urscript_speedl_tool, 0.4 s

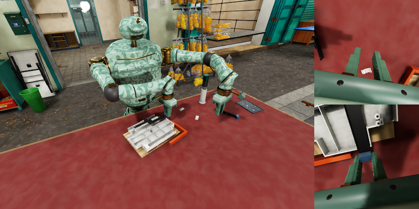R 40 547 713, -1 100 0, -61 -1 79, 20. L 326 495 642, 0 100 -1, -80 0 -60, 25. Base. Camera 598, -3 55 83, 100 5 0

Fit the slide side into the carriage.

speedl(in_tool([0.009, 0.003, 0.020, 0.00, 0.00, 0.00]), a=5) # right
rq_move(254) # right
speedl(in_tool([0.000, 0.000, 0.000, 0.00, 0.00, 0.00]), a=5) # left
rq_move(196) # left
set_base([0.000, 0.000, 0.000])
